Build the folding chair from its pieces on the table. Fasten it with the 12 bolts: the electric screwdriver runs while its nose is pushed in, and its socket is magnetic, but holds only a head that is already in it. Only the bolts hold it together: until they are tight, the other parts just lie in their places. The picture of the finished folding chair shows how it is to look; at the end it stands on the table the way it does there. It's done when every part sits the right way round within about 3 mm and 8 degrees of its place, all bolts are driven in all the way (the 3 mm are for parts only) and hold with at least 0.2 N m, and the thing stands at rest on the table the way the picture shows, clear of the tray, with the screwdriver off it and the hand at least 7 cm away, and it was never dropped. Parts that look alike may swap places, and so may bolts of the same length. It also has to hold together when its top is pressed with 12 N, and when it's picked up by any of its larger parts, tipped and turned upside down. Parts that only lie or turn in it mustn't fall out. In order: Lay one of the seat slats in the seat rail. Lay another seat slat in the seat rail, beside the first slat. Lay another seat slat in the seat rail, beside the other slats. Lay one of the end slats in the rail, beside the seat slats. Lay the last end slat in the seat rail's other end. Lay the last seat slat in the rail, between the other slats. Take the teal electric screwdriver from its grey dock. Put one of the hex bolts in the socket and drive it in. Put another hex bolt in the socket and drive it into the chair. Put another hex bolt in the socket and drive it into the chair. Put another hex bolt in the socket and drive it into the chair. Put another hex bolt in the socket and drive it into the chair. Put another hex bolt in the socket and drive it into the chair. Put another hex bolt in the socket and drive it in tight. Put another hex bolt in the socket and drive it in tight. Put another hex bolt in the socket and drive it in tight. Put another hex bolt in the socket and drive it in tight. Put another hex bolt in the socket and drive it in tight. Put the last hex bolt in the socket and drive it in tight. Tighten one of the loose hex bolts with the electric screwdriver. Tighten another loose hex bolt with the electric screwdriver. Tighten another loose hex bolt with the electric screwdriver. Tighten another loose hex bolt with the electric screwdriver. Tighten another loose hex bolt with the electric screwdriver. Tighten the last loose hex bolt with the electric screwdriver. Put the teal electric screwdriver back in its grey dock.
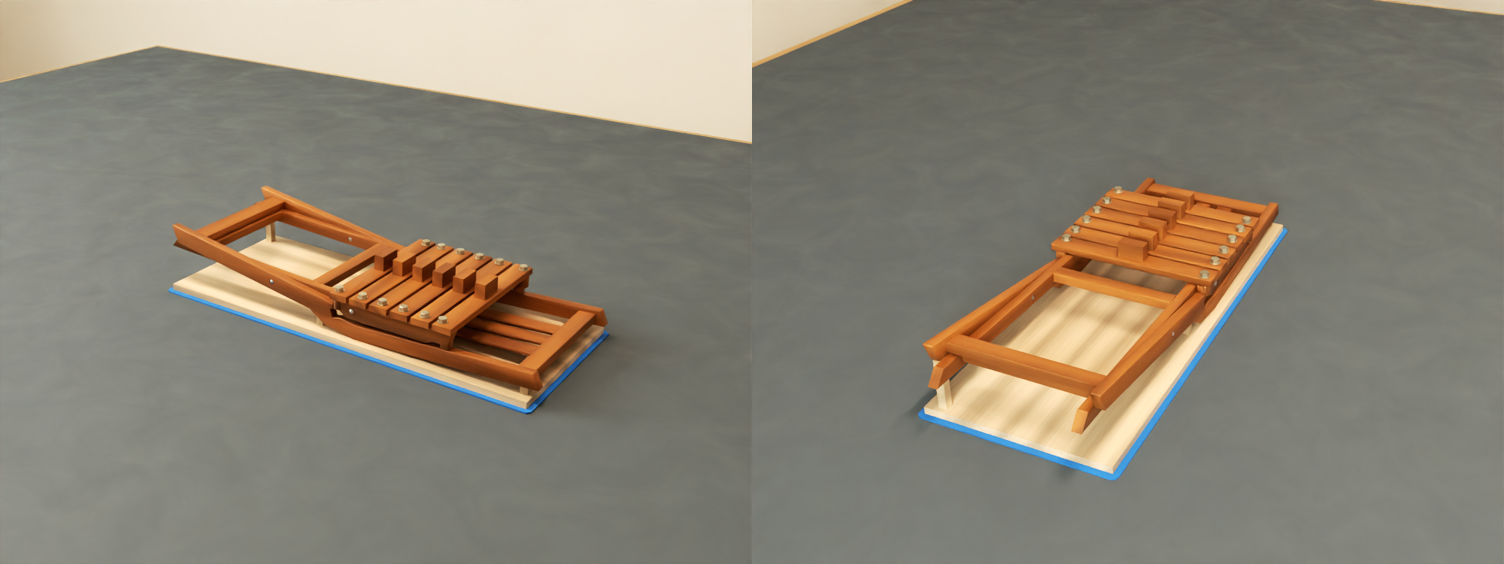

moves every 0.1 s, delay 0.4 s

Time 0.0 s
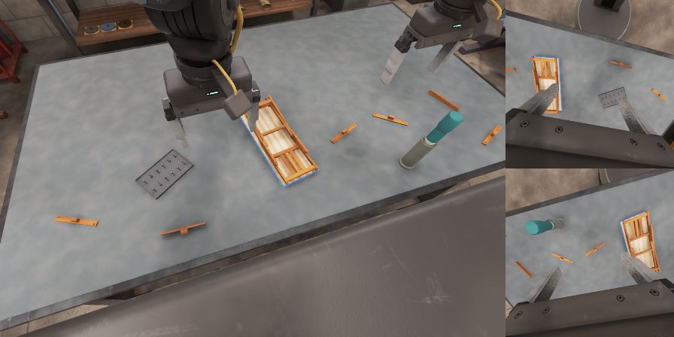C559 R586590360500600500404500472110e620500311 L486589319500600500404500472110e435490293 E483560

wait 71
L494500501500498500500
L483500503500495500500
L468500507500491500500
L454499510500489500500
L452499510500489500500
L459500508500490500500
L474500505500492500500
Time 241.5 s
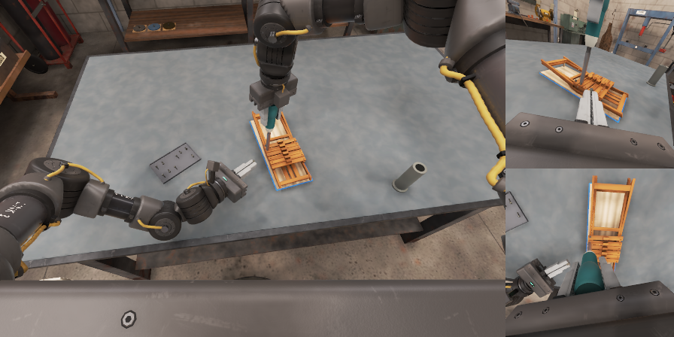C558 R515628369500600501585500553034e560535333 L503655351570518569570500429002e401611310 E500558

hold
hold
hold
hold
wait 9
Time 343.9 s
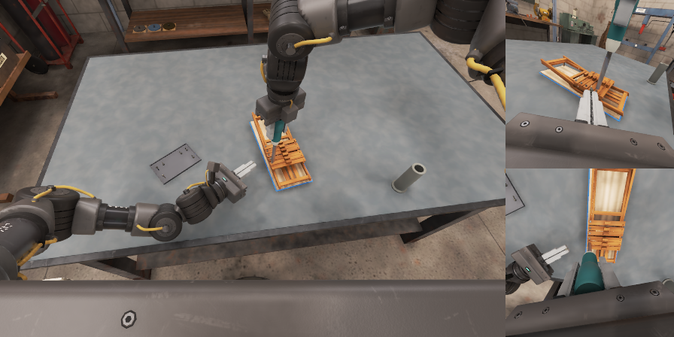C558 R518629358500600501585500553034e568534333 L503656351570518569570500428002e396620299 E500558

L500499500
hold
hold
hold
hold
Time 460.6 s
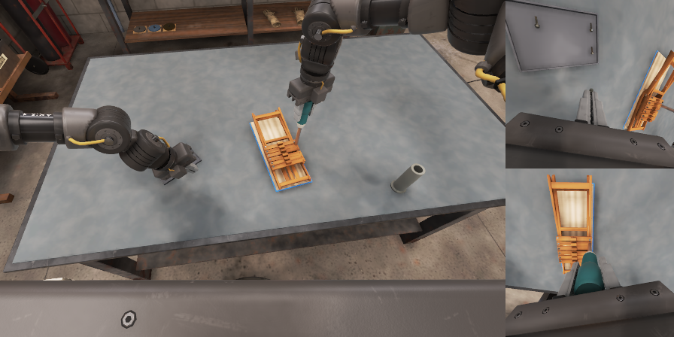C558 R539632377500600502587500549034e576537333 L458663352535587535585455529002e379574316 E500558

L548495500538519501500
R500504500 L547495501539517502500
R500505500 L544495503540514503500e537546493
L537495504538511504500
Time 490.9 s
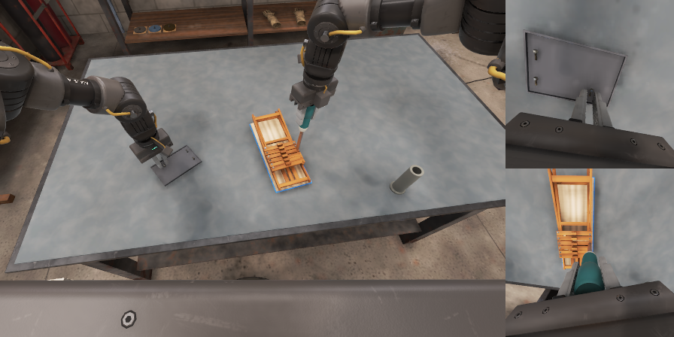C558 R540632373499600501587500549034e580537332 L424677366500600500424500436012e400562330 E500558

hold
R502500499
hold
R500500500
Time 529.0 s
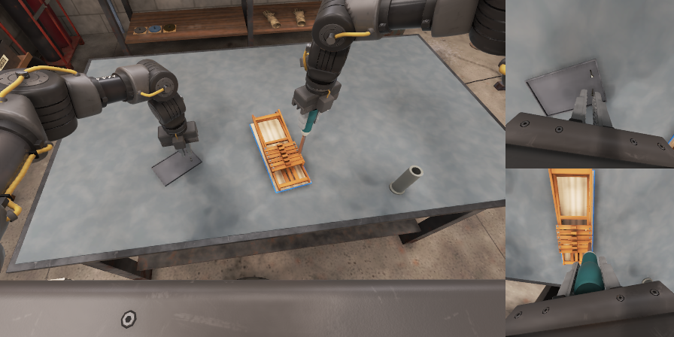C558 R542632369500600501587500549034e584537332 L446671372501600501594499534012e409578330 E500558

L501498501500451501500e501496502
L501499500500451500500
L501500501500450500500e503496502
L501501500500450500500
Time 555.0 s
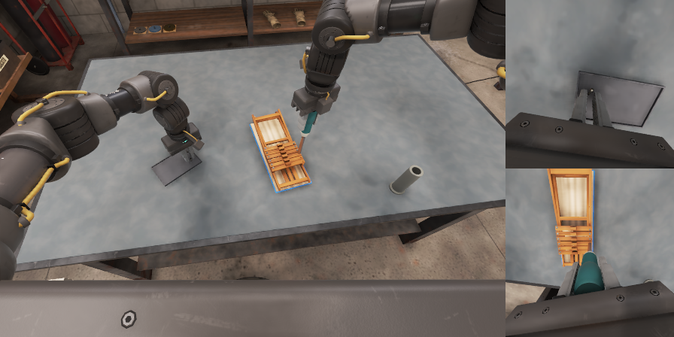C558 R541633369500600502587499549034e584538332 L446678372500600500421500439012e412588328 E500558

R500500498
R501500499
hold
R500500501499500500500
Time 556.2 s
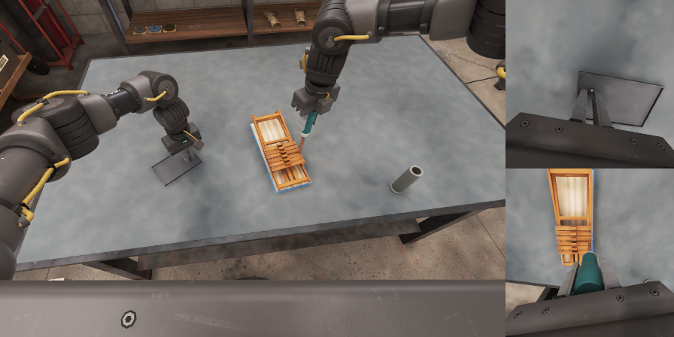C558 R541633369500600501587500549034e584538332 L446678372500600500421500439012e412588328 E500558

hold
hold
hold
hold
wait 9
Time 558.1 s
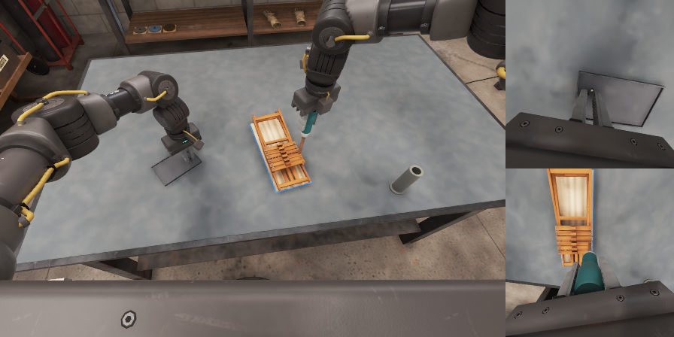C558 R541633369500600501587500549034e584538332 L446678372500600500421500439012e412588328 E500558

hold
hold
hold
hold
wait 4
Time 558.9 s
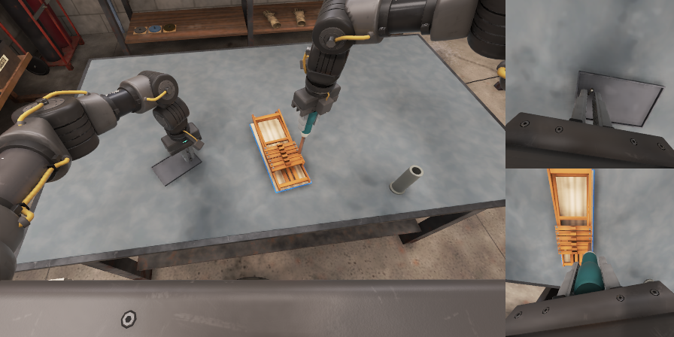C558 R541633369500600502587499549034e584538332 L446678372500600500421500439012e412588328 E500558

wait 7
R500501500 L500501500500500500488
R500502500
R500503500
R500504500
R500505500
hold
R500504500
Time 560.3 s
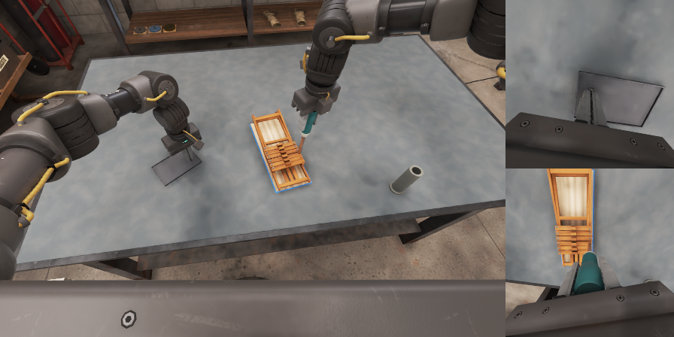C558 R542634369500600502587500549034e584539332 L446678372500600500421500439001e412588328 E500558

R500504500
L500500500
R500504499 L500494500
R500504499 L500488500500501500500
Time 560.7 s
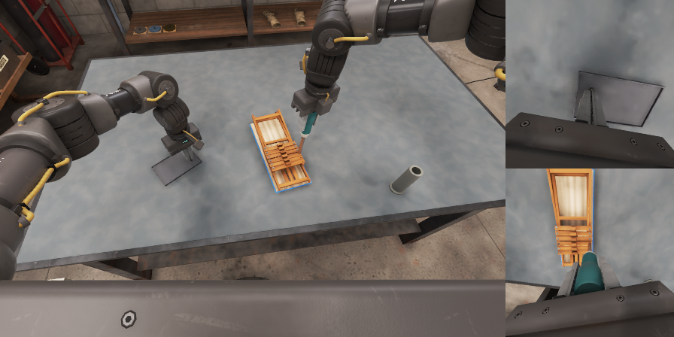C558 R541634369500600502587500549034e584539332 L446678372500600500421500439001e412588328 E500558

R500504499 L504483500502507498500
L509483499504515497500
R500504500 L514484498507527495500e480491497
L518486498509537494500
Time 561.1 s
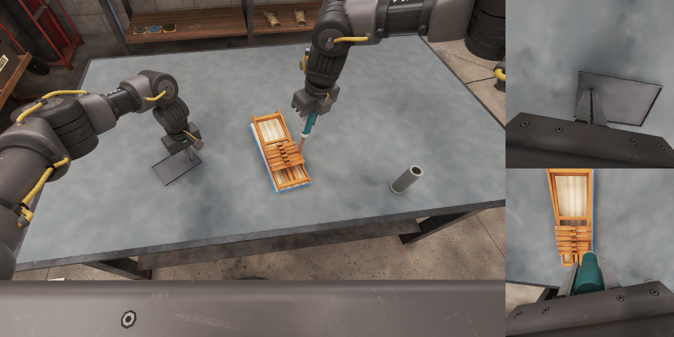C558 R542634369500600502587499549034e584539332 L446676372500600500421500439002e412587328 E500558

L520489496512543495500
L522491496514545496500
R500504499 L523492493516545497500
L522492492518545498500e478497491
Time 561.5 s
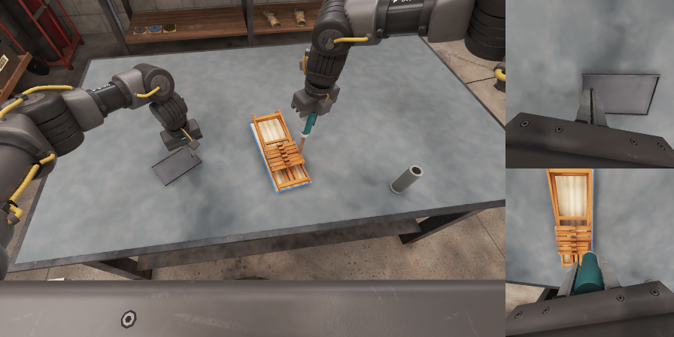C558 R541634369500600502587499549034e584539332 L450670372505600506408507461002e407585327 E500558

R501504499 L522493491519545499500
R501504500 L522494492521544501500
L523495492522543503500
R500505500 L522495491524542504500
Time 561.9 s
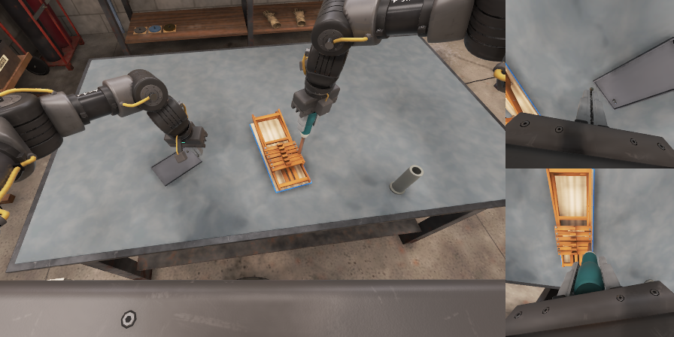C558 R541634369500600502587499549034e584539332 L459666370518597518403514522002e399583325 E500558

R500504500 L522495491525541505500e488501492
L520496490526540507500
L520497491528539508500
L519499490529538509500
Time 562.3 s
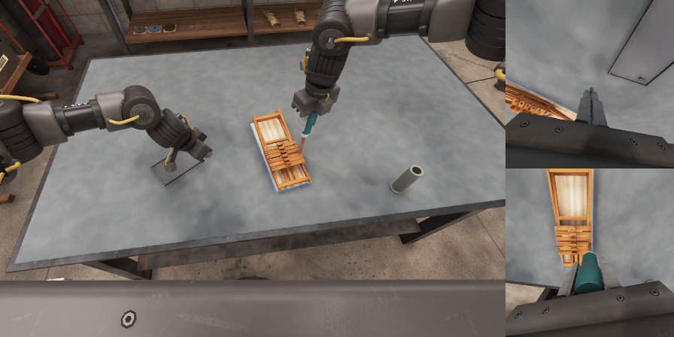C558 R542634369500600501587500549034e584539332 L467664366531590531433497574002e392583321 E500558

L519500490531536511500
L520500490532535512500e496512492
L519501490533533513500
L518501491534532514500
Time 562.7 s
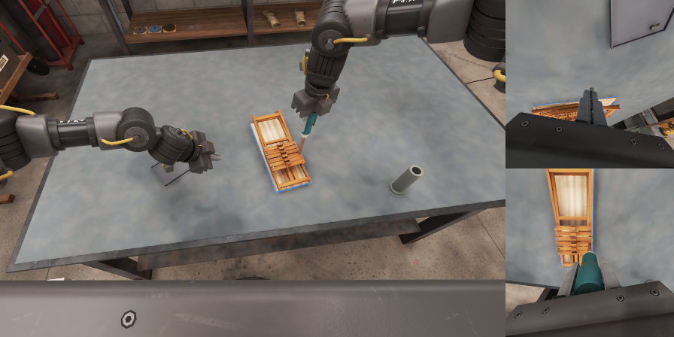C558 R542635369500600501587500549034e584539332 L476662362544579543487458590002e387586317 E500558

R500504499 L518501491535530515500
L519501492536529516500e507519495
R501504499 L519501493538527517500
R501504500e499500500 L517501495539525518500
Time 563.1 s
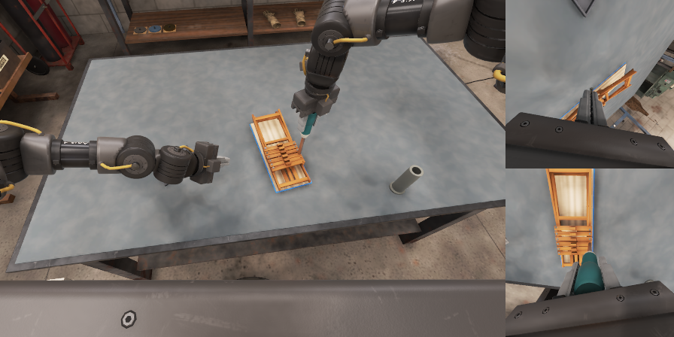C558 R542635369500600501587500549034e584539332 L483662358554566553533426559002e386591314 E500558

L515501496539522519500
R500504500 L516500497540521520500e517519498
L516500497540519520500
L517499498541517521500
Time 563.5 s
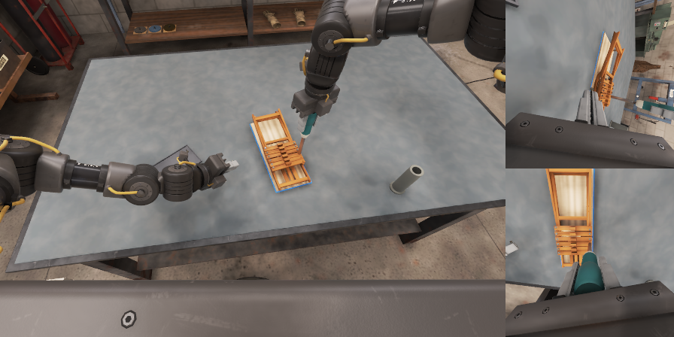C558 R542635369499600502587500549034e584539332 L490662355562550560562421502002e389598312 E500558

L517499498540514521500e518526491
L517497498538512520500
L515496497531508516500
L514494497522505511500
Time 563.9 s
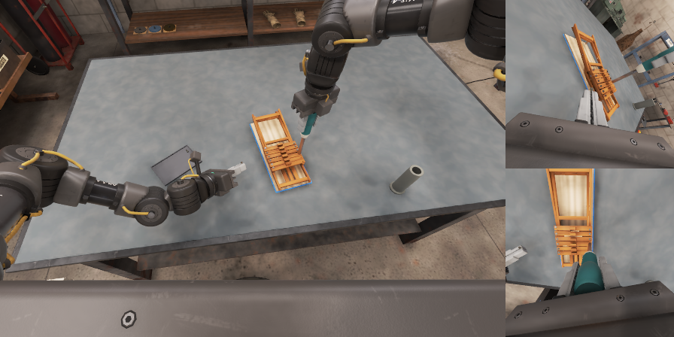C558 R542635369500600501587500549034e584539332 L496662353568533566572453449002e396606311 E500558

L509494497511502506500
L505492500
L501494501
L500496501
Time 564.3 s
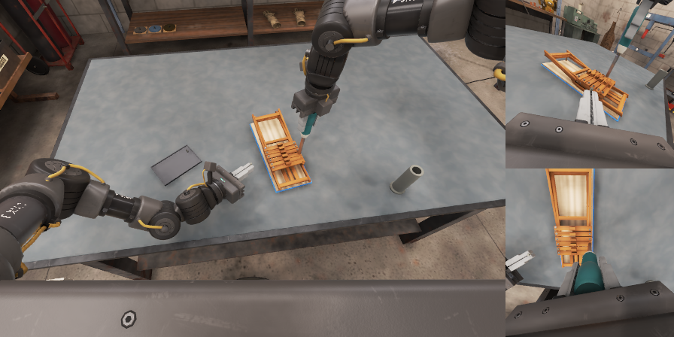C558 R542635369500600501587500549034e584539332 L502661352570520568571493430002e401612309 E500558

hold
hold
hold
hold
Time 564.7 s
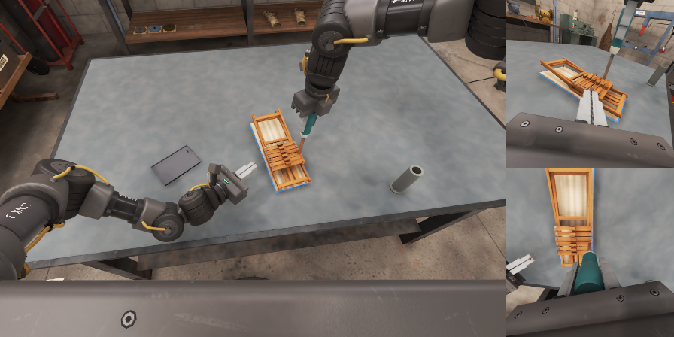C558 R542635369500600501587500549034e584539332 L503658352570518569570500429002e403612310 E500558

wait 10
R500500500
R501497500
R501499499
R500503499
R500504499
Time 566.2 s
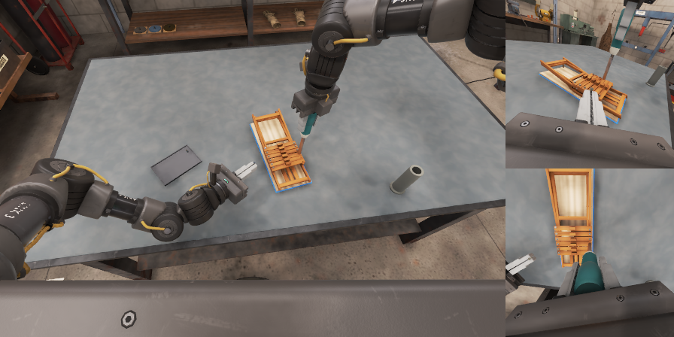C558 R542635369500600501587500549034e584539332 L503658352570518569570500429002e403612310 E500558

R500505500
hold
hold
R500501499499498500500
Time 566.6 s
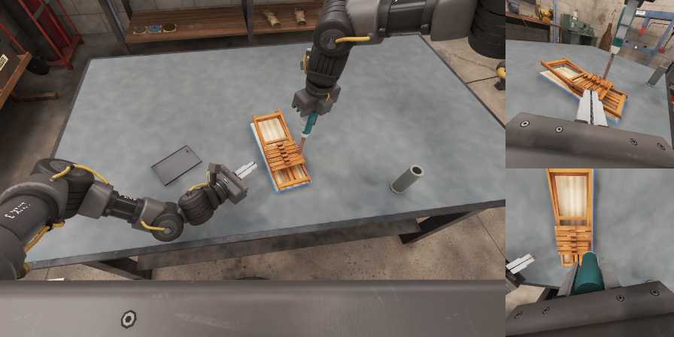C558 R542634369499600502587500549034e584538332 L503658352570518569570500429002e402612310 E500558

R500498499500496500500
R500497500500496500500
R501497500
R500495500
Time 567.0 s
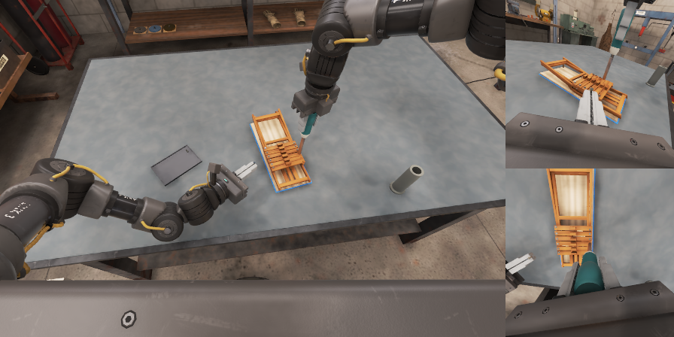C558 R542635369499600501587500549034e584539332 L503658352570518569570500429002e403612310 E500558

R500494500
hold
R500497499
hold
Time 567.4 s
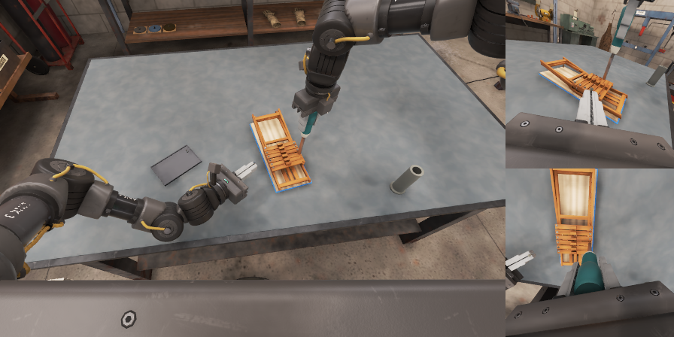C558 R542634369499600501585500553034e584538331 L503658351570518569570499429002e403612309 E500558

hold
hold
hold
hold
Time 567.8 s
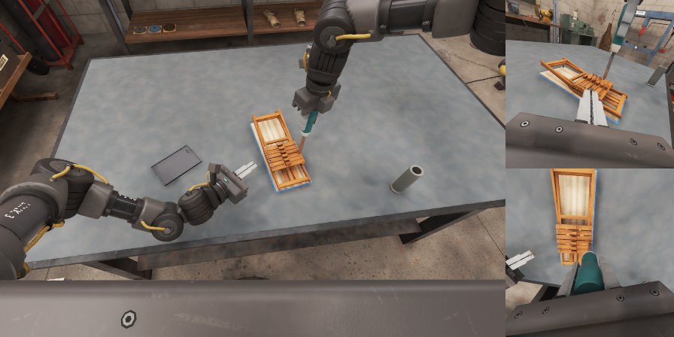C558 R542633369499600501585500553034e584537332 L503658352570518569570500429002e403612310 E500558

hold
hold
hold
hold
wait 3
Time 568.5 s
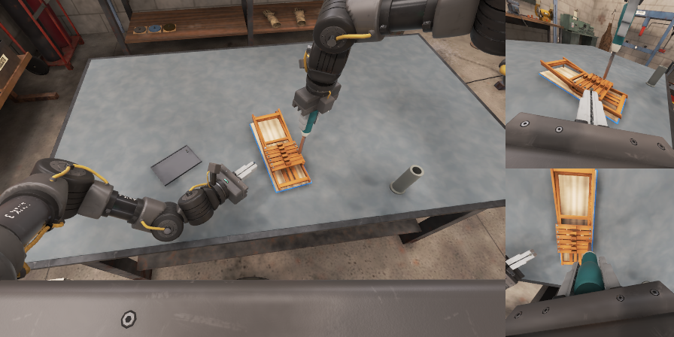C558 R542633369499600501585500553034e584537331 L503658351570518569570500429002e402612309 E500558

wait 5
R499492499
R497482498
R489470494
R478463489500501500500
R465464483
R454472479
R450481476500501500500
R450487475
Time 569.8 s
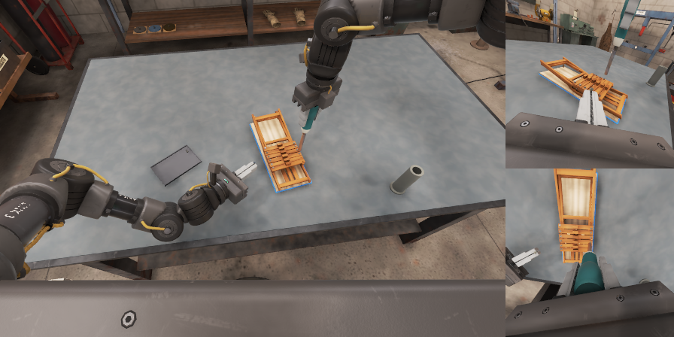C558 R540627368499600501585500552034e584533330 L503658351570518569570500429002e402612309 E500558

R454490477500502500500e465492499
R458493479
R465497483
R474502487500501500500
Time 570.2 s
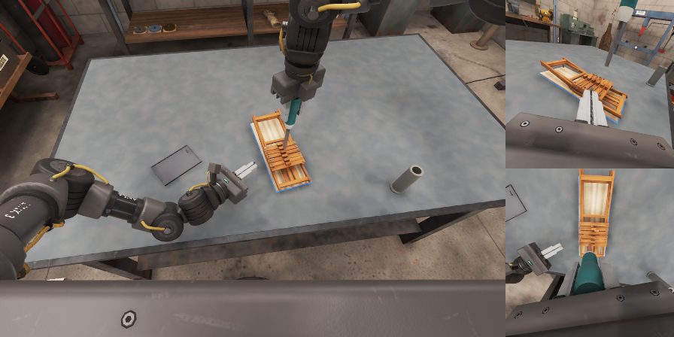C558 R522615360500600502586500551034e572526330 L503658352570518569570499429002e403612309 E500558

R485506491
R493507496 L500500500
R498506498
R500503500
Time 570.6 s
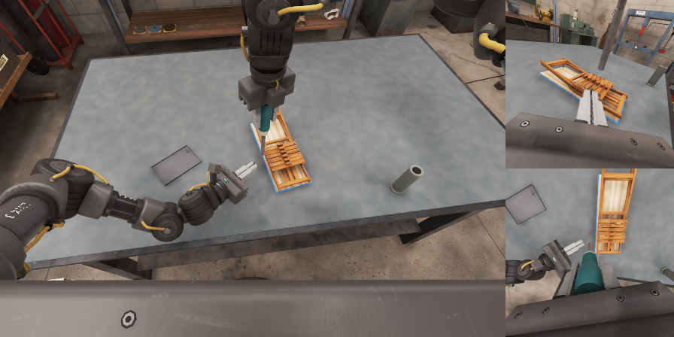C558 R506614353500600502587499550034e560525330 L503658352570518569570499429002e403612310 E500558

hold
R500500500
hold
hold
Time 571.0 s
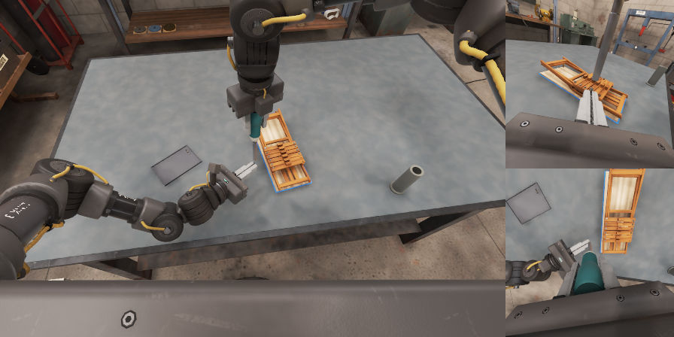C558 R503616351500600502587499549034e558527330 L503658351570518569570499429002e402612309 E500558

hold
hold
hold
hold
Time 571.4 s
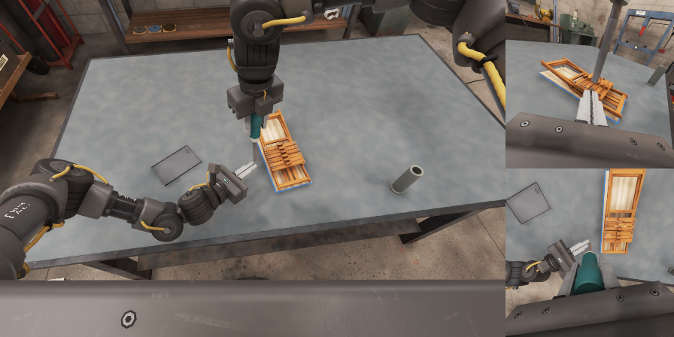C558 R503617351500600501587499549034e558527331 L503658351570518569570499429002e402612309 E500558

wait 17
L500497500
L500495500
L500493500
L500493500
L500494501
L500495501
L500497499
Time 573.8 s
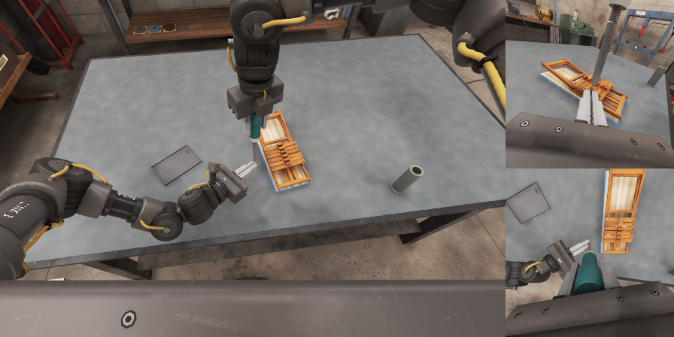C558 R503617351500600501587499549034e558527331 L503657352570518569570500429002e402612310 E500558

L500498497
L501498499
L501498501
L500498500
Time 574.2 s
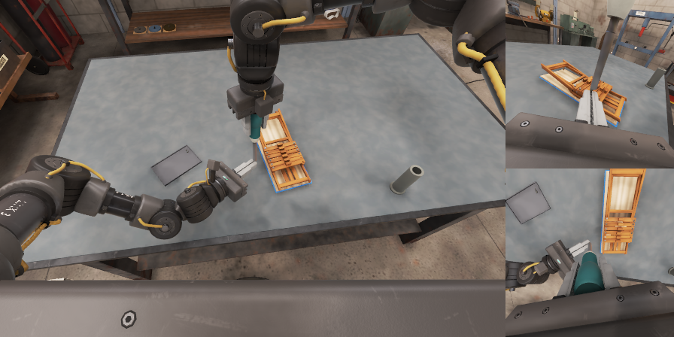C558 R503617351500600501587500549034e558527331 L503655352570518569570500429002e401610310 E500558

L499498498
L501498499
L503498501
L501498501
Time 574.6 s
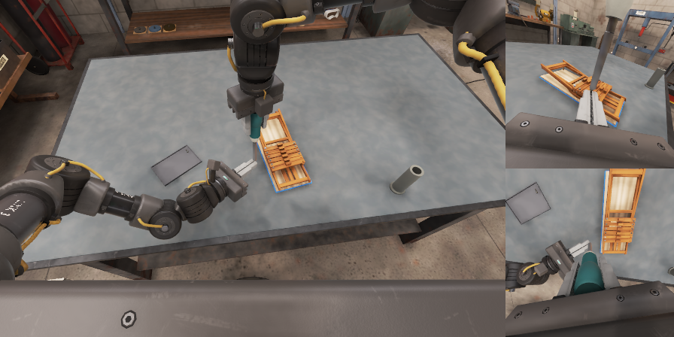C558 R503616351500600502587499549034e558527331 L503655352570518569570500429002e401610310 E500558

L497498500501500500500
L498499499
L501498499
hold
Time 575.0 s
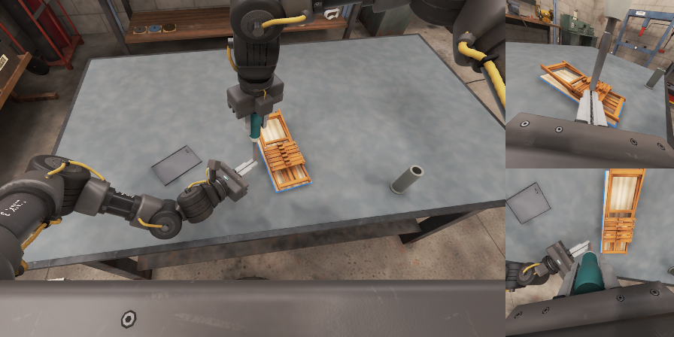C558 R503617351500600502587499549034e558527331 L504654352570518569570499429002e401610310 E500558

L502499500
L501499500
hold
hold
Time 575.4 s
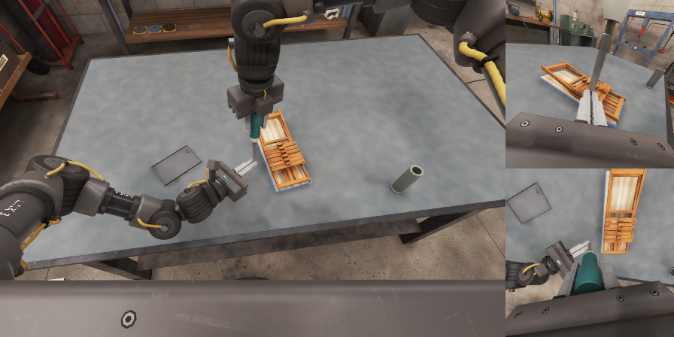C558 R503616351500600501587500549034e558527331 L503654351570518569570500429002e401610310 E500558

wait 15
L500500499
L499501499
L499502500
L499502500
L500502500
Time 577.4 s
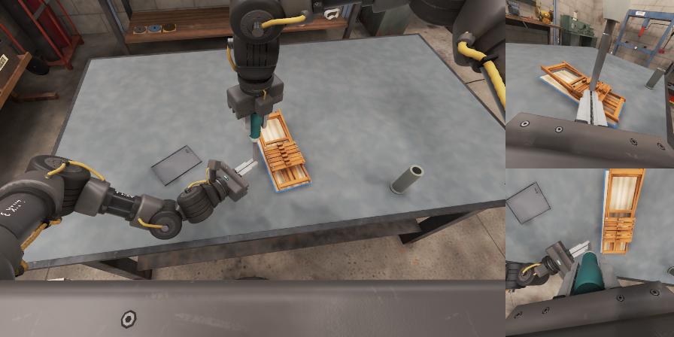C558 R503616351500600502587499549034e558527331 L504654352570518569570500429002e401611310 E500558

hold
hold
hold
hold
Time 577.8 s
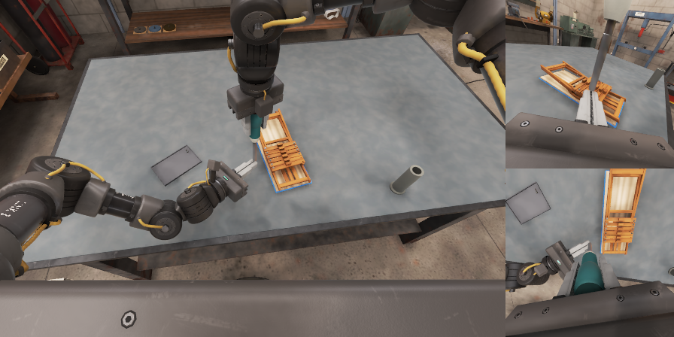C558 R503617351500600502587500549034e558527331 L504654352570517569570500429002e401611310 E500558

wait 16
L500500499
L499499499
hold
L499499500500500500514
L500500500500500500508
hold
L500499500
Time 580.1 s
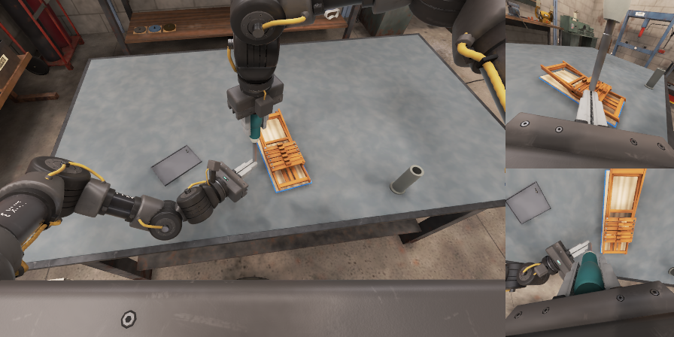C558 R503617351499600501587500549034e558527331 L503654351570518569570500429002e401611310 E500558

L498499498
L494498494e495497500
L486497489500501501500
L476497486500501505500e475493491
